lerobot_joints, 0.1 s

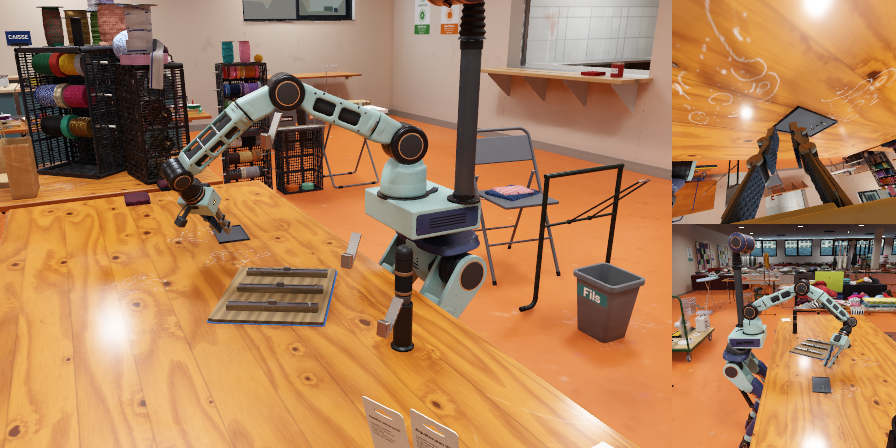R joints 10 59 -2 71 -34 79 -41, 497 -258 69, -49 -48 -73, 71 -71 -1, 20. Torso joints 304. Base. Camera 881 1400 620, -39 -86 -31, -91 42 -2
{"j1.pos": 10.4, "j2.pos": 59.5, "j3.pos": -1.8, "j4.pos": 70.8, "j5.pos": -34.0, "j6.pos": 79.3, "j7.pos": -41.2, "grip.pos": 15, "t1.pos": 304.3, "forward.pos": 0.0, "left.pos": 0.0, "turn_left.pos": 0.0}

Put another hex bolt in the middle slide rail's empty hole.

{"j1.pos": 9.1, "j2.pos": 58.1, "j3.pos": -3.9, "j4.pos": 76.6, "j5.pos": -40.5, "j6.pos": 73.7, "j7.pos": -43.3, "grip.pos": 15, "t1.pos": 304.3, "forward.pos": 0.0, "left.pos": 0.1, "turn_left.pos": 0.0}
